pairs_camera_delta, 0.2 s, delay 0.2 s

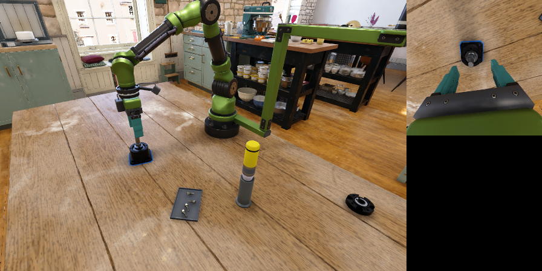R -239 -26 720, 0 85 53, 48 46 -75, 74. Camera 494, 1 -85 -52

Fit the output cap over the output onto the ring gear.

position x=+30 y=-11 z=-55 rotation rx=+1.7 ry=-19.8 rz=-14.6 grip=+12
